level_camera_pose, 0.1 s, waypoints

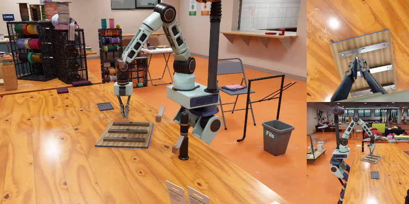R -167 533 1411, 0 100 6, 100 0 -6, 6. Base. Camera 620, -1 31 95, 100 2 0
R458633603500600506600500494006 B500500500

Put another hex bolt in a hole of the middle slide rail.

R477632585498596528600500509006
